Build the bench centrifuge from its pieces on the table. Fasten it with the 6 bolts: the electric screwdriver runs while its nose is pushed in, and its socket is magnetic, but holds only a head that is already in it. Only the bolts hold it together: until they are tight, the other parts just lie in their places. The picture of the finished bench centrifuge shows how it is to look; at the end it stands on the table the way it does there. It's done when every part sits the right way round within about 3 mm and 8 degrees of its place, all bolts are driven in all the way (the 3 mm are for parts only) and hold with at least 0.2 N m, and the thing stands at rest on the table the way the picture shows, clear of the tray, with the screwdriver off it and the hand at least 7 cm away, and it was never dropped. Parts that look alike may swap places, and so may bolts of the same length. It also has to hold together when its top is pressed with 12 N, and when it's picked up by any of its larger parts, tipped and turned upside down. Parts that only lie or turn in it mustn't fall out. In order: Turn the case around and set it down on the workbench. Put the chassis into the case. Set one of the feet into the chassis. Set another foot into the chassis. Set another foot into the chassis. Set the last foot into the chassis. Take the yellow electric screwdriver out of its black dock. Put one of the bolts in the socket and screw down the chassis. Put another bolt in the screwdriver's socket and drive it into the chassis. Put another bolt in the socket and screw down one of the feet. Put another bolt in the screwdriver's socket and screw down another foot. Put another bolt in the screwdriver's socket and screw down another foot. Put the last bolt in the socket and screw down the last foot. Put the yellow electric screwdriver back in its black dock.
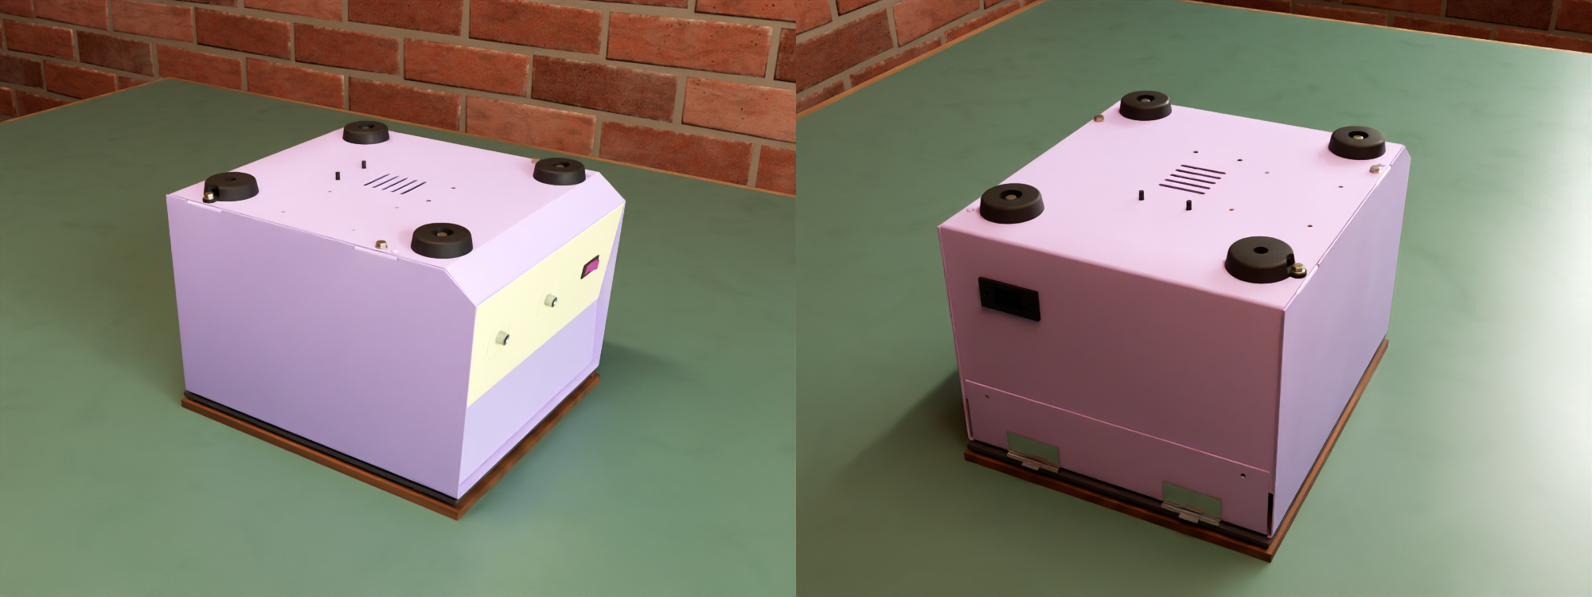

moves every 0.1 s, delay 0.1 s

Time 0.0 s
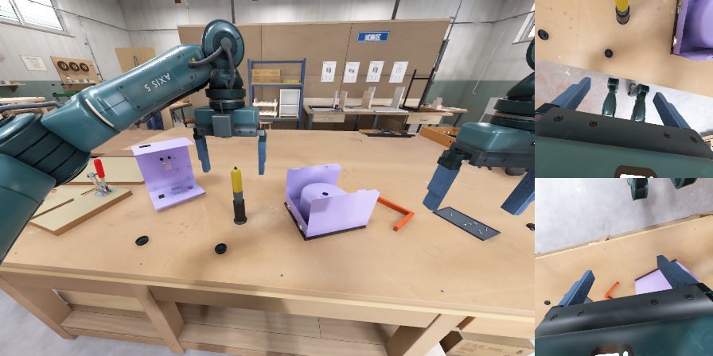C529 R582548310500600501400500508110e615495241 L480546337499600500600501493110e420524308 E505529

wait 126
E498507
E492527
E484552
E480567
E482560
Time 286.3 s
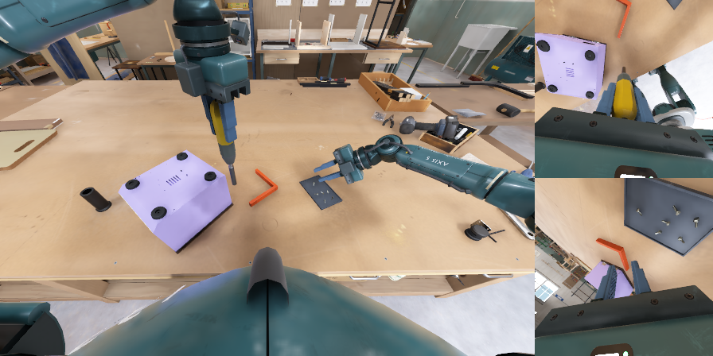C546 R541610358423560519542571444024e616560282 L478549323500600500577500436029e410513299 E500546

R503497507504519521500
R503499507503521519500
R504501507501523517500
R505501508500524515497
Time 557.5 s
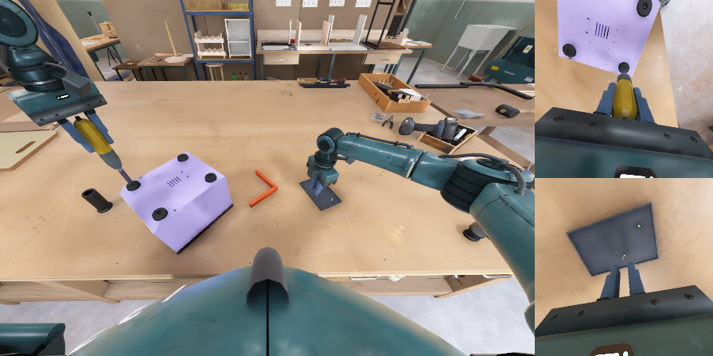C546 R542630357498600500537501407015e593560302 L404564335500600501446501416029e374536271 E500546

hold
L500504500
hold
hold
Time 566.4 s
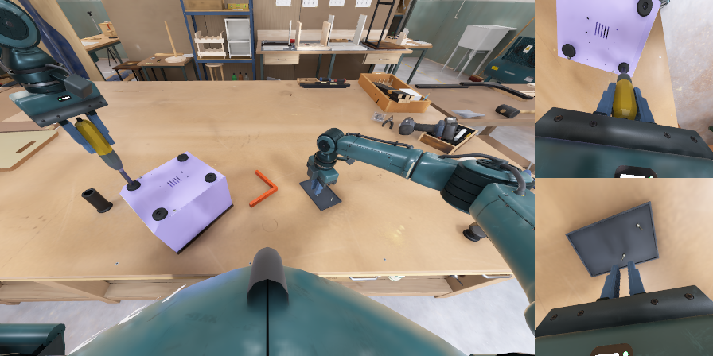C546 R542630357498600500533501406015e593560302 L404565335500600501446501416029e374537271 E500546

R503508501500516500500
R503509501500518500500
R503508501500518500500
R502507501500515500500
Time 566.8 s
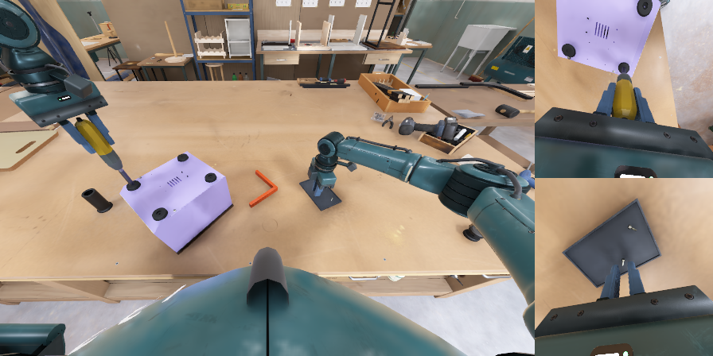C546 R544633358498600501510501400015e592562301 L404565335500600501446500416029e374537271 E500546

R502508500500511500500
R501507500500506500500
R500506501
R500505501
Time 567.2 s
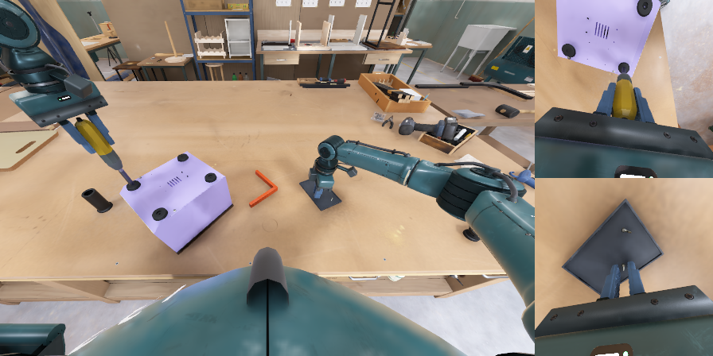C546 R545636358498600501496501400015e592564300 L404565335500600501446500416029e374537271 E500546

R500505500
hold
hold
R500500500500500500497
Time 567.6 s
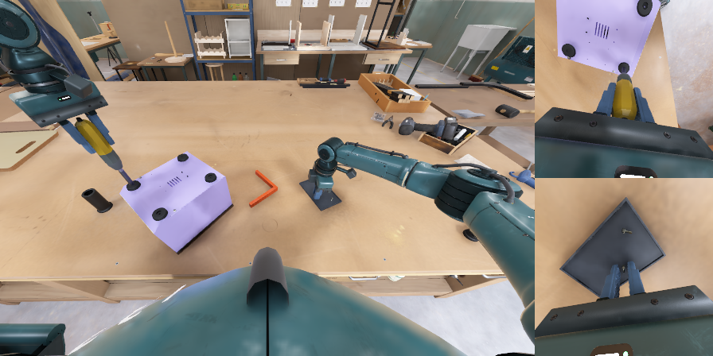C546 R545638358498600501496501400015e592565300 L404565335500600501446501416029e374537271 E500546

hold
R500501501500500500497
hold
R500500500500500499497
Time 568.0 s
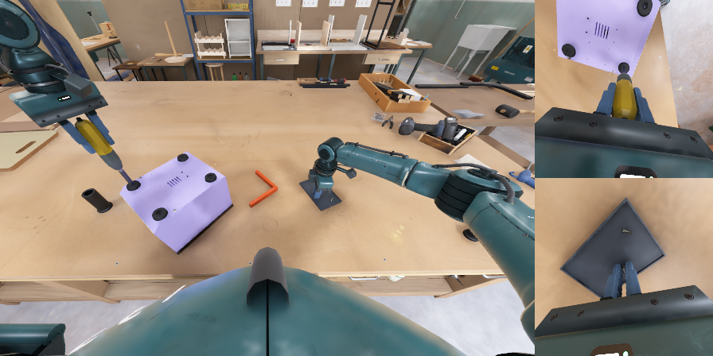C546 R545638358498600501496501400008e592565300 L404565335500600501446501416029e374537271 E500546

hold
R500501500500500500500
hold
hold
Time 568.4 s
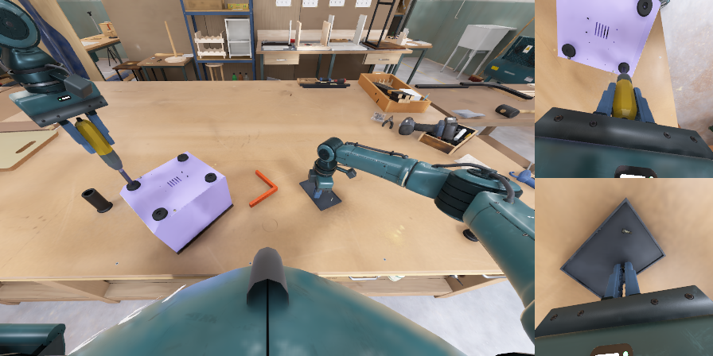C546 R545638358498600501496501400006e592565300 L404565335500600501446501416029e374537271 E500546

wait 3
R500500501
R502499501
R504498502
R505498503
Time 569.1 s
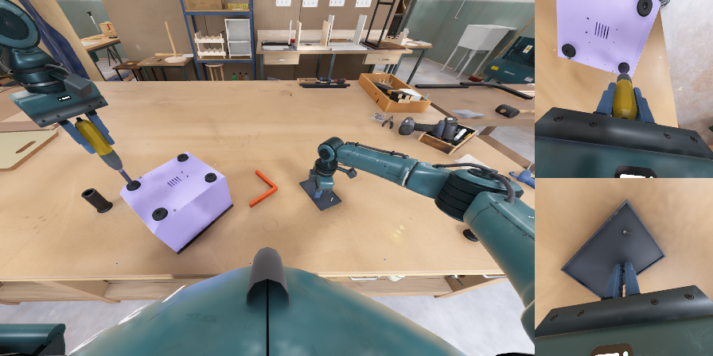C546 R545637358498600501496501400006e592565300 L404565335500600501446500416029e374537271 E500546

R504500503500500500508
R502501502
hold
hold
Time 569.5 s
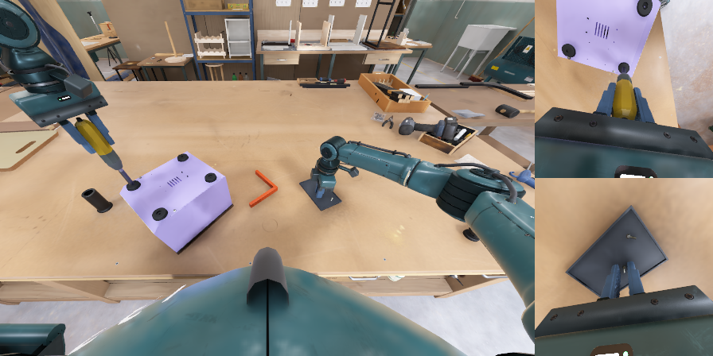C546 R547637359498600501496501400014e592565300 L404565335500600501446500416029e374537271 E500546

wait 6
R500498500
R499492501
R497485501500500500503
R492481500
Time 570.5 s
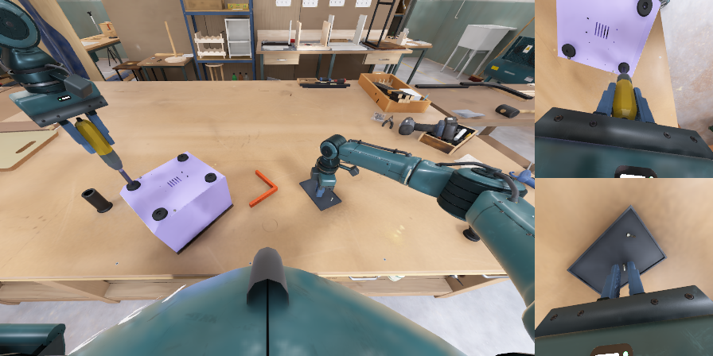C546 R546635360498600501496501400015e593564300 L404565335500600501446500416029e374537271 E500546

R491484500
R494491500
hold
hold
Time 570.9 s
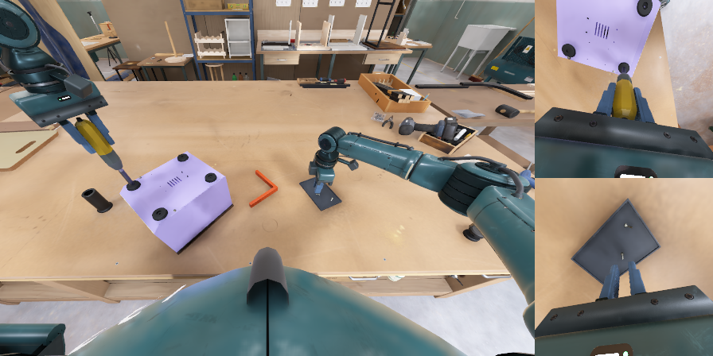C546 R544629359498600501496501400017e592562301 L404565335500600501446501416029e374537271 E500546

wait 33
R500502500500502500497
R500506501500506500507
R501511502500509500504
R501515502500511500500
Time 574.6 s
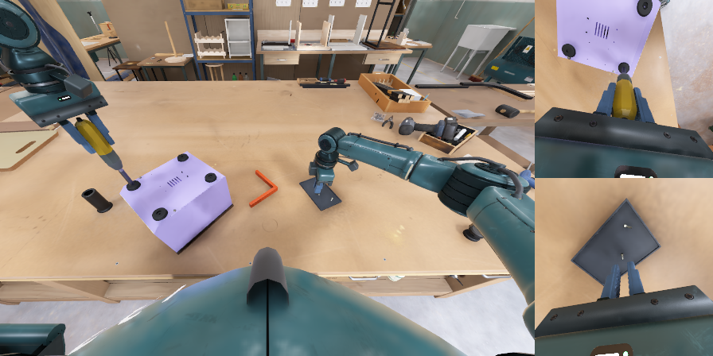C546 R544630360498600501492501400014e592562301 L404565335500600501446501416029e374537271 E500546

R501516501500511500500
R501512501
R500508501500502500500
R500505500
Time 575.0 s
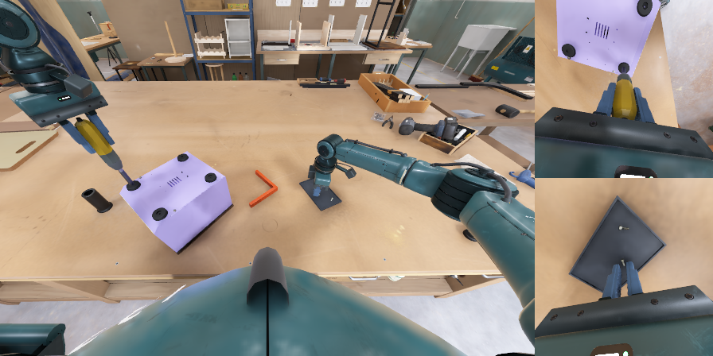C546 R544636360498600501479501402011e591565301 L404565335500600501446500416029e374537271 E500546

R500504500
hold
R500502500500500500489
hold
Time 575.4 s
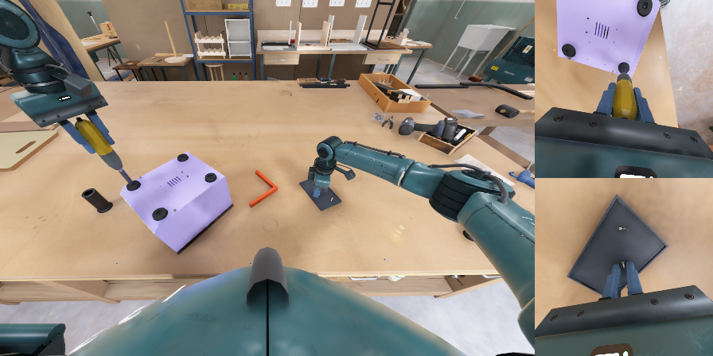C546 R545638360498600501478501402011e590566301 L404565335500600501446501416029e374537271 E500546

hold
hold
hold
hold
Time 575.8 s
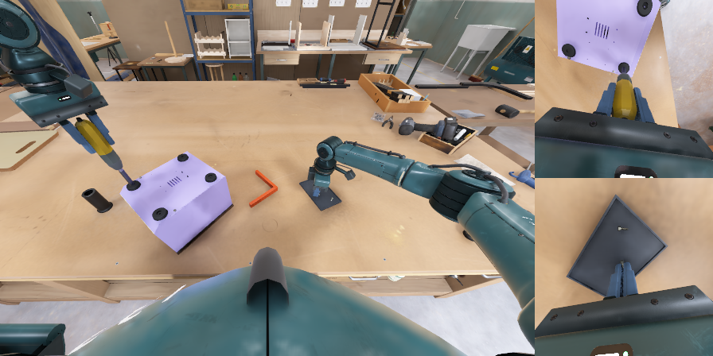C546 R544638360498600501478501402002e590566301 L404565335500600501446501416029e374537271 E500546

R500502501
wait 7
R500500501
R500495501 L500502500
R500487501501499499500e504491502 L500500500
R498479499504494498500 L500496500e500496500
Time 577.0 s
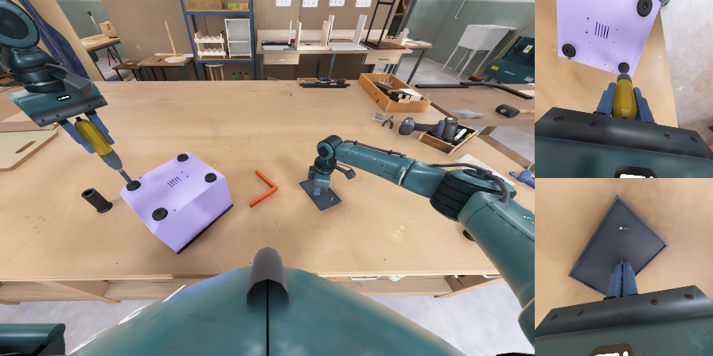C546 R544636360498600501479501402002e590565301 L404564335500600500446500416029e374537271 E500546

R495476498509488496500 L501491500
R492475497513482494500 L501483500e502489502
R491477495516479493500 L502478499
R488477494517478493500 L507480499501495500500e503485502
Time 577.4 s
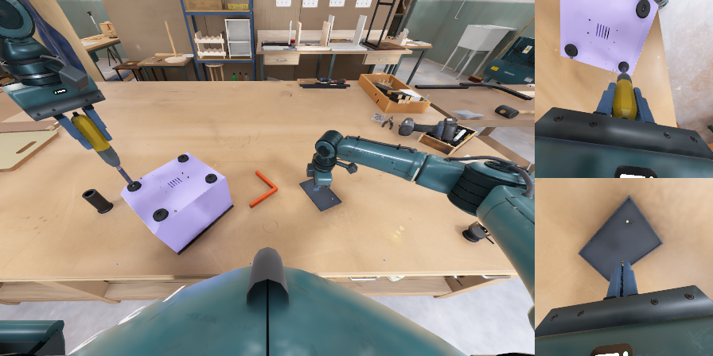C546 R542626359503599517499517401002e595560300 L404560335500600500446500416029e375535271 E500546

R484479493517478493500 L516486498501490500500e504484502
R481481492517478492500 L526491496500485500500e505484503
R480483491516478492500 L533496495500482500500
R478484490517478493500 L535498494500480500500
